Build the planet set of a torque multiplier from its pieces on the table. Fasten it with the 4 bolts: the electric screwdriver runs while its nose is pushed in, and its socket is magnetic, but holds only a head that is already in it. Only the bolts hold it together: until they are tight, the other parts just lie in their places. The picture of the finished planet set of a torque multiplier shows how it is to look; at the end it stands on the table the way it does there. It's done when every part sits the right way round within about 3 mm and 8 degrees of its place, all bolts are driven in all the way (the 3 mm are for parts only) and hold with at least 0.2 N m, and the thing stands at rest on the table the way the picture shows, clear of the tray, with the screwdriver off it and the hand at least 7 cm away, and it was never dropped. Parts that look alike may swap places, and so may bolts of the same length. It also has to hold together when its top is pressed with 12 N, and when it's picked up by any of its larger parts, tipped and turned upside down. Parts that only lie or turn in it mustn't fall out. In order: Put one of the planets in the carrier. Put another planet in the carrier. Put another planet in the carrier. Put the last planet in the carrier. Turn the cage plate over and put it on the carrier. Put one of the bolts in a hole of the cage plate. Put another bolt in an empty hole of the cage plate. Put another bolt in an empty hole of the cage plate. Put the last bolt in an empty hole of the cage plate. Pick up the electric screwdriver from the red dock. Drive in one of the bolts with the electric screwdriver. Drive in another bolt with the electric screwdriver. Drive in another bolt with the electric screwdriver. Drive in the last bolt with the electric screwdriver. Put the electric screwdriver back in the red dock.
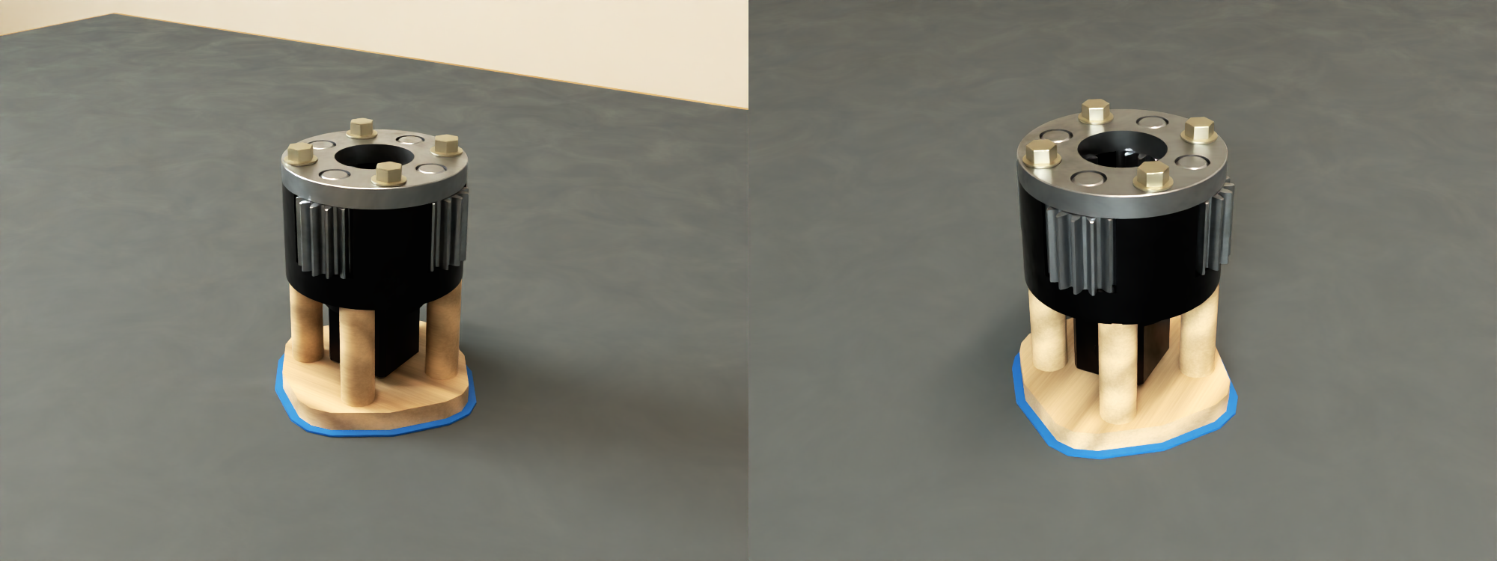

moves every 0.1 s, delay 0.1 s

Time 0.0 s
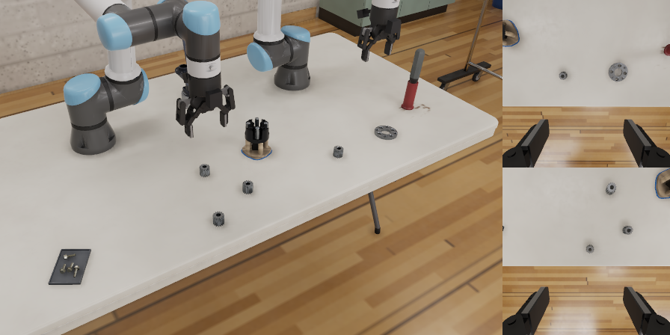C538 R474670503500600500584500554085 L595664597500600499584500554086

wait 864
R501502501500499501461 L498501499499501500461
R502505504501497502500 L495502498498503500500
R505511508502494504500 L490505497496507501500
R509518513504490506500 L483508495493511502500
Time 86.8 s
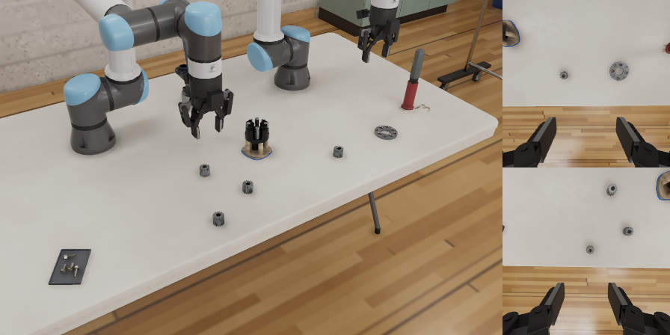C538 R475672504497600501582502557046 L593665597500600497586502551045

R513526518505485509500 L476511492489516503500
R517533522506481512500 L469514489487520503500
R519538525508479514500 L465516488485522504500
R520539525508479514500 L464516488484523504500
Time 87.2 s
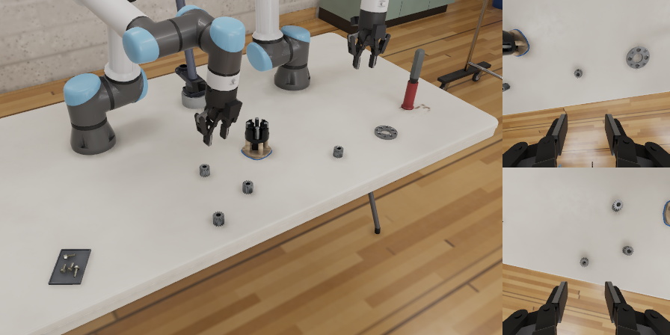C538 R481684513481598507565507576046 L582670592493598482596511526047

R520539525508478514500 L464516488484524504500
R520539525507478514500 L463517488484524504500
R521540525507478514500 L463517488484524504500
R521539525508478514500 L463516488484524505500
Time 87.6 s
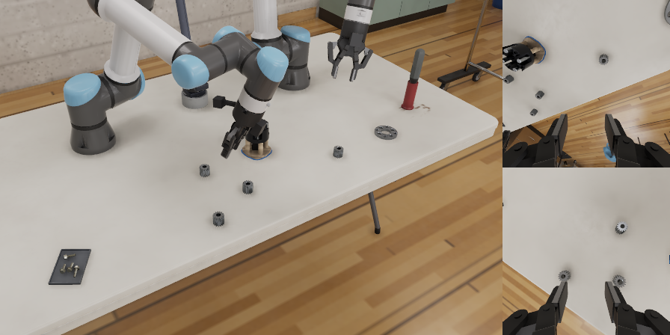C538 R489701524458591507534509593046 L566678587479591465598517487047

R520539524508479514500 L463516489484524505500
R519539523507479514500 L463517489484524505500
R515536519505483511500 L464517489484523505500
R510533513504489507500 L464517489484524505500
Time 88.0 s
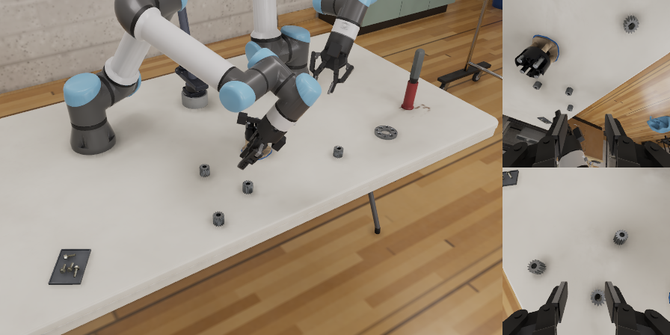C538 R498718535439579499502502600046 L550685581460581456585515450047

R504526506502495503500 L463516489484524504500
R501518501 L463515489485523504500
R501509500 L464513488487519504500
R500503500 L467510487491514503500
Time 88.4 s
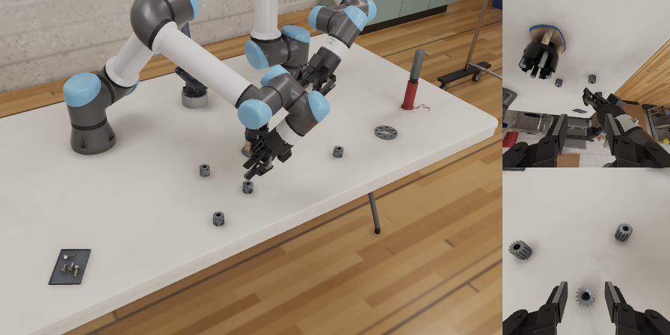C538 R499728537435576497495500600046 L534691576442568456562503422047

L473505488495508502500
R500500500500500500500 L482502491
L491500495
L497500498
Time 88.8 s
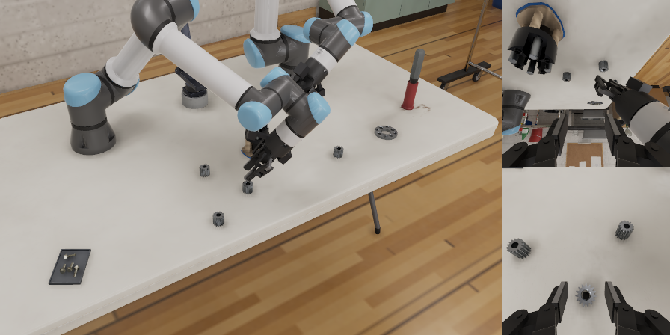C538 R499729537435576497495500600046 L524693571436565458554499416047

hold
hold
hold
L500500500
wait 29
R500501500
R500506500
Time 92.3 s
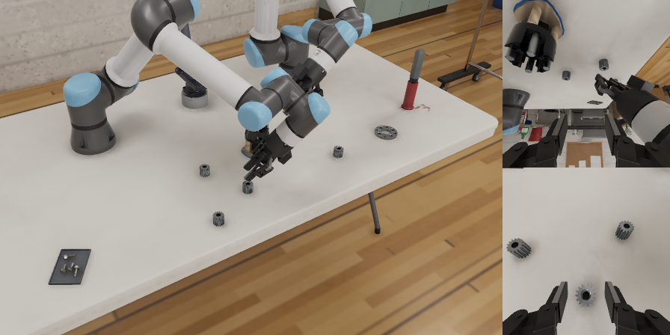C538 R499729537435576497495500600046 L524693571436564458554499416047

R500512500
R500518500
R500520499
R500517500
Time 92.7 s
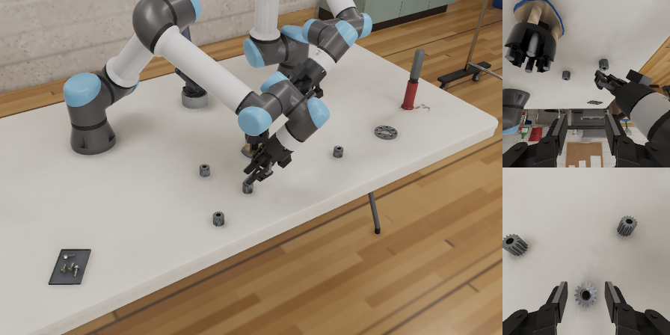C538 R499735537435576497495500600046 L524693571436564458554499416047

R500511500
hold
hold
hold
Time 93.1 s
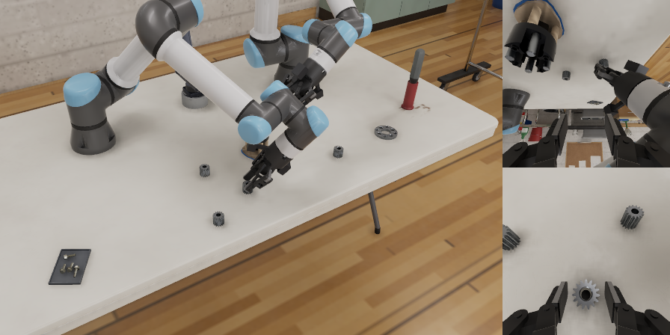C538 R499739537435576497495500600046 L524693571436564458554499416047

R500500500500500500474
hold
hold
hold
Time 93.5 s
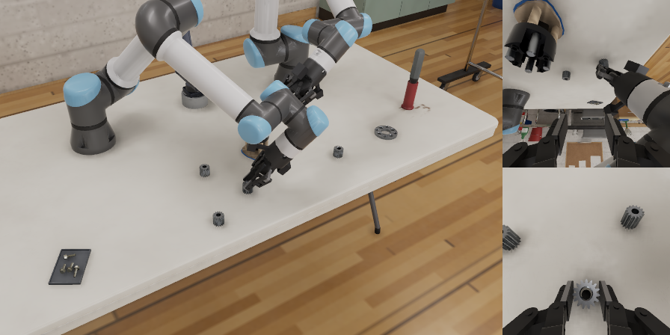C538 R499739537435576497495500600031 L524693571436564458554499416047

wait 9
R500499500
R500494500
R500486500500500499500
R500477502502498494500
R500471505504497489500
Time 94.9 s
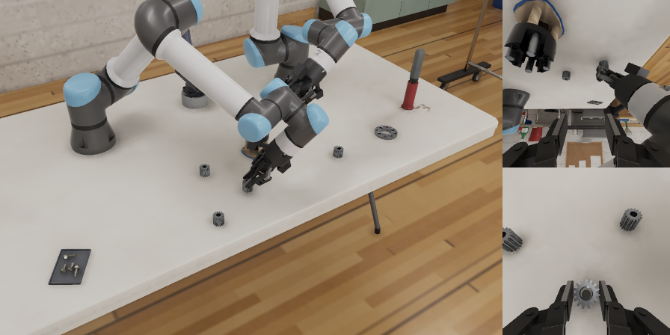C538 R499735537437577497495499600031 L524693571436564458554499416047

R501472508505495482500
R501476510506494477500
R502477511507494474500
R502478511508493474500
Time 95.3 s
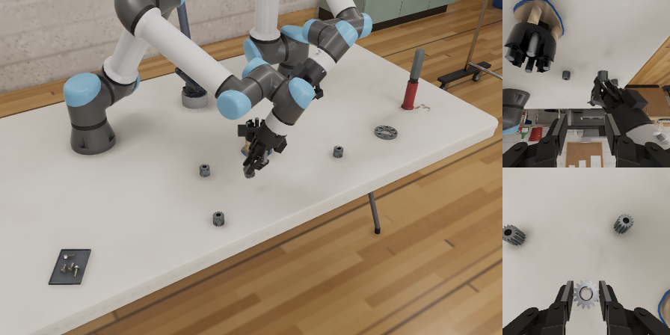C538 R499723541460592500486493599031 L524693571436564458554499416047

R502479510508493474500
R502478511508493473500
R501478511508494474500
R501477511508494474500
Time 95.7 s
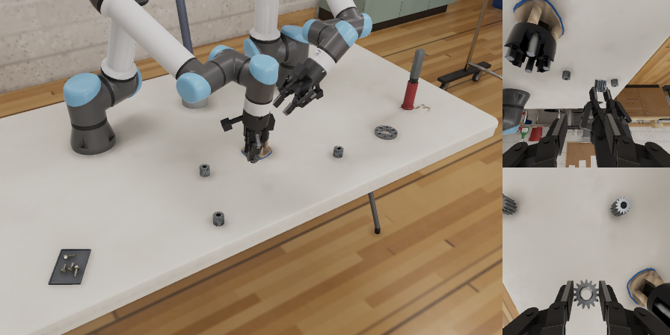C538 R500714546497599510472489595031 L524693571436564458554499416047

R501478511508493474500
R501478511508493474500
R502478510508493474500
R502478510508493474500
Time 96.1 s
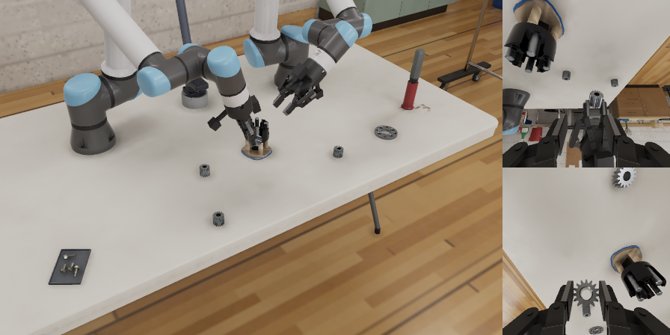C538 R501705551533592524458491591031 L524693571436564458554499416047

R503478511508493474500
R505479513508494476500
R511483515507495481500
R517489515505496487500
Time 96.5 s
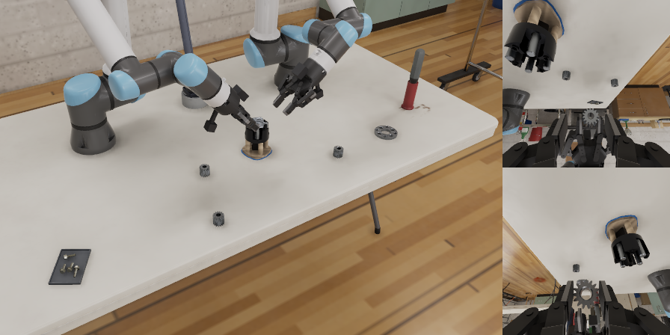C538 R502695556559572537448498586031 L524693571436564458554499416047

R516495512503498493500
R511498507
R506499503
hold
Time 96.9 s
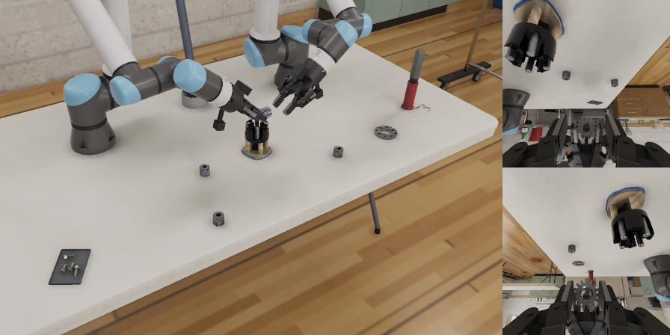C538 R508693561564565541446500584031 L524693571436564458554499416047

R500500500
hold
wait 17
L497500498
L494500495
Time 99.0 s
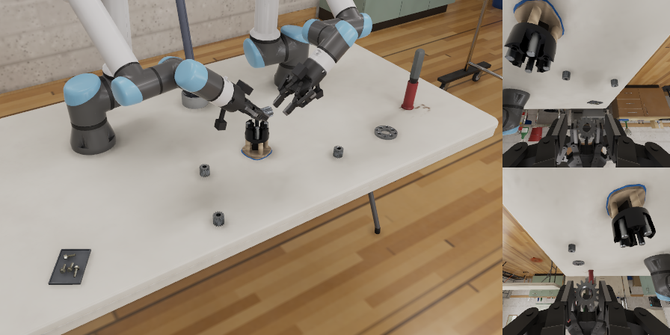C538 R508693561564565541446500584031 L523693571436564458554499416047

L489500492
L485500490
L485500491
L489500494
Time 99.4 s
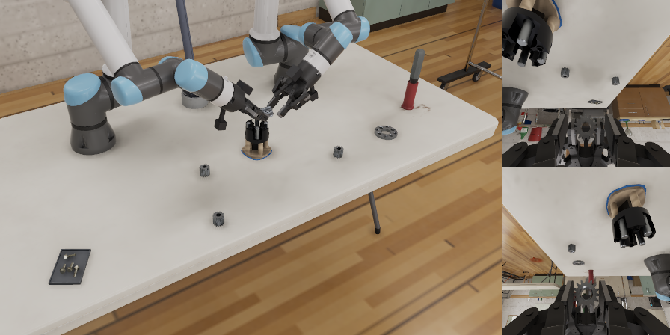C538 R508693561564565541446500584031 L518693567436564458554500416047

L495500497499500501500
hold
hold
hold
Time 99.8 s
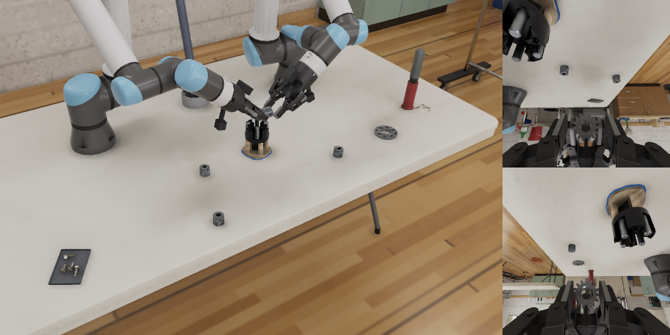C538 R508693561564565541446500584031 L517693566435564458554499416047

L500500500500500500474
hold
hold
hold
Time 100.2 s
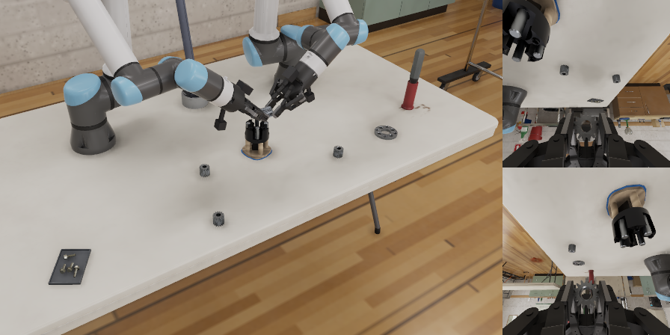C538 R508693561564565541446500584031 L517693566435564458554499416032

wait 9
R500500501500500500515
hold
R500500500
hold
hold
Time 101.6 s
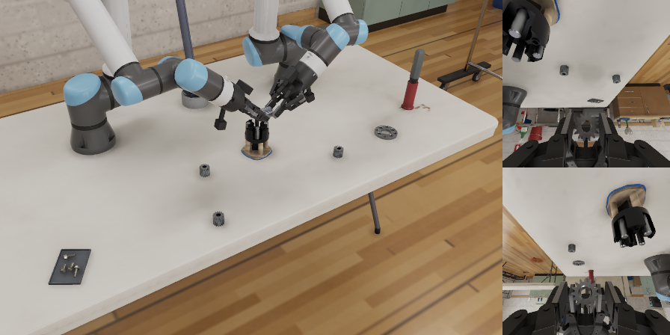C538 R508693561564565541446500584046 L517693566435564458554499416032

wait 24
R495500497
R488500493
R481502491502504503500
R477505490506509508500 L500500501
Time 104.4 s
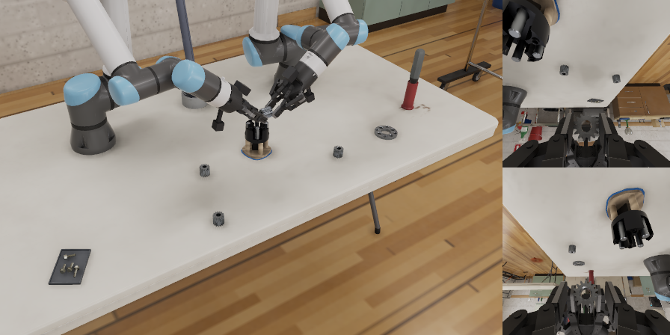C538 R505693559564565541447499585046 L517693566435564458554499416032

R479508493509513512500 L503500503
R483510496511517515500 L507500505
R485511499512519517500 L509501508502502495500
R486511501512519518500 L509502511504503488500
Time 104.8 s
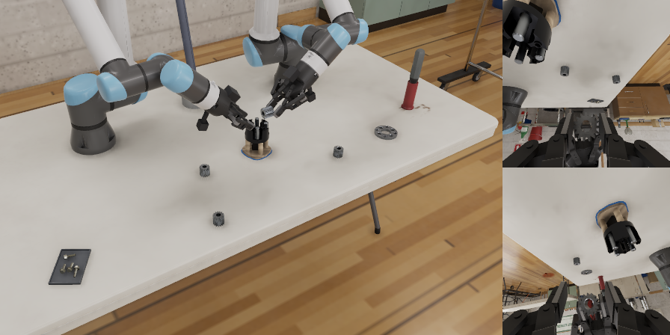C538 R496697556560571537469478593046 L519694568436564458554499416032

R487511501512518517500 L504503512506505480500
R487511501512519517500 L498504512507507475500
R487511501512519517500 L493504510508508472500
R487511501512518517500 L491504508508507471500
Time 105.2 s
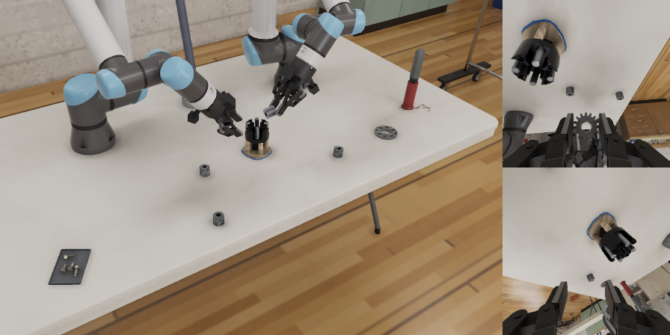C538 R490702556550579535504458591046 L519696573455584470545492411032

R487511501512518517500 L490505508508507471500
R487510501512519517500 L490504508508507471500
R486510501511519517500 L490504508508507472500
R486511500512518517500 L489504508508508472500
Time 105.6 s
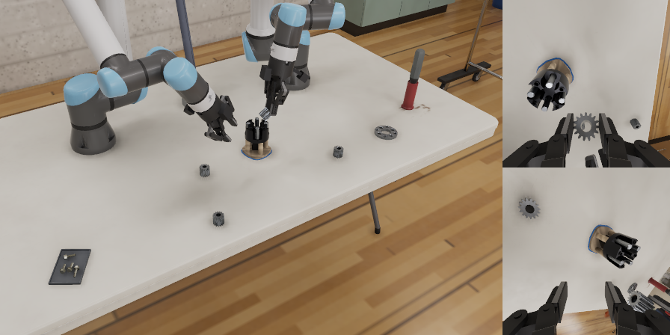C538 R484707557539585536541449575046 L515698576492599485531489406032

R487510500512518517500 L489503507508508472500
R487510500512518517500 L490503507508507471500
R487510501512518516500 L490504507508507471500
R487511501512519517500 L489506507508508472500
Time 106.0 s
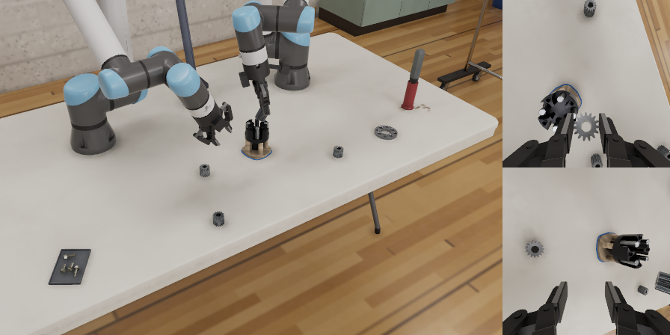C538 R478711557528586542572452550046 L511700580532595497516492402032

R487510501512519517500 L490509506507507475500
R487510501512519517500 L492514505506505479500
R487510501512518516500 L495515502504503487500
R487511501512518516500 L498513501502502494500
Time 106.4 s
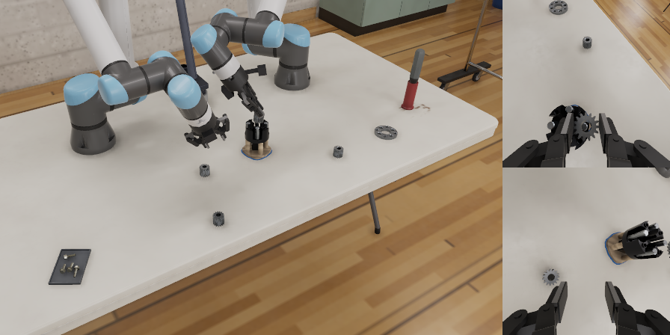C538 R472716557519584550593468519046 L507705582561579503506499400032

R487511501512518516500 L499508501
R487513501512518516500 L499503500500500500500
R489518501510516514500
R492521500508512511500 L500500500
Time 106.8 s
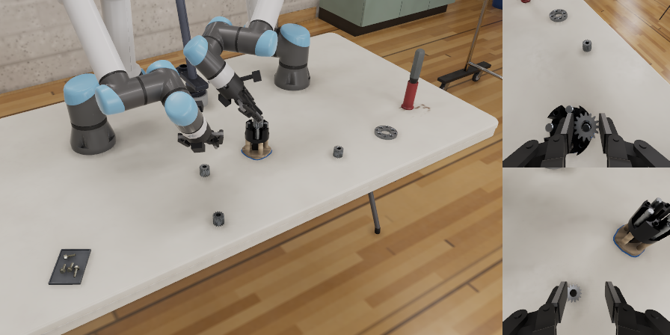C538 R467721557514579560599491488046 L507707582563577503505500400032

R495519500505507506500
R498514500
R500507500
hold
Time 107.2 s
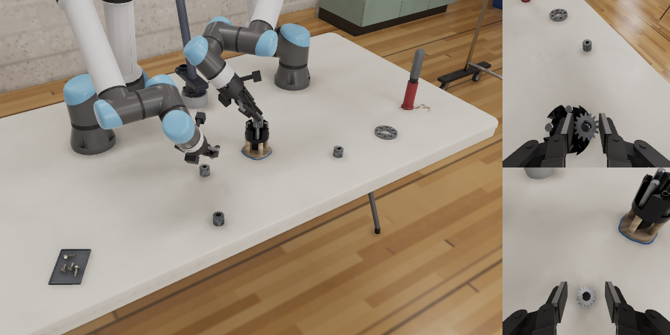C538 R465728557514576563598500479046 L507708582563577503505500400032

hold
hold
R500500500500500501500
hold
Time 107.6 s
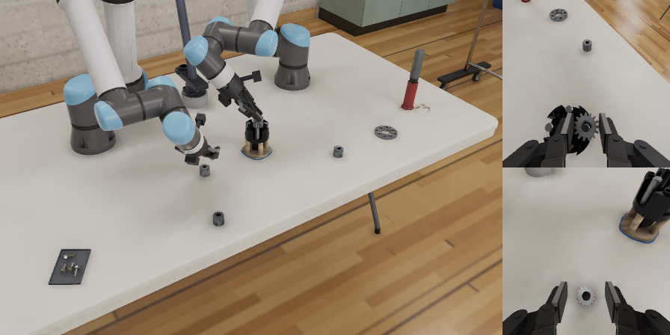C538 R465729557513576563598500479046 L507708582563577503505500400032

hold
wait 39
L499502500
L498505501
L499506501500500499500
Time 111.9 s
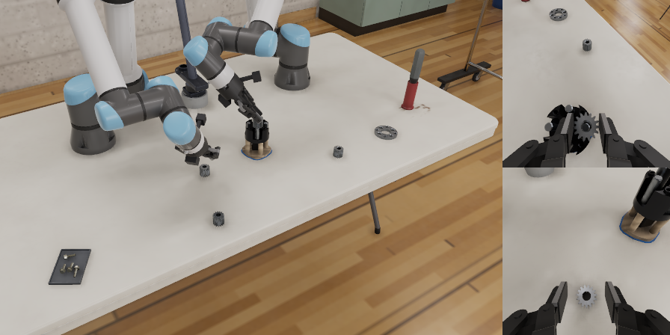C538 R465729557513576563598500479046 L506709582563577503505500400032

L499505500
L500505500
L500505500
L500505500
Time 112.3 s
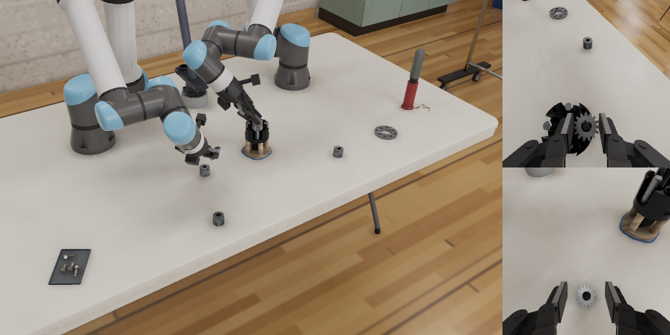C538 R465729557513576563598500479046 L506711582564577503505500400032

L500505500
L500505500
L500506500
L500506500
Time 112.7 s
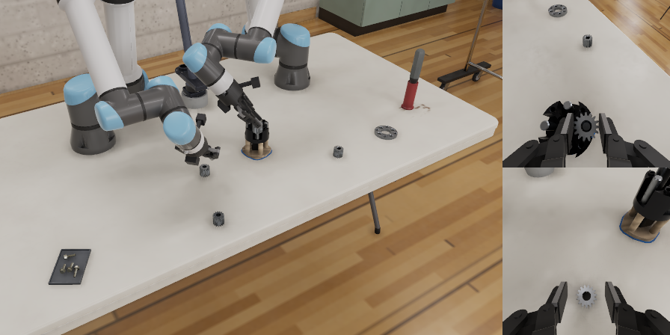C538 R465729557513576563598500479046 L506714582564577503505500400032

L500506500
L500505500
L500505500
L500505500
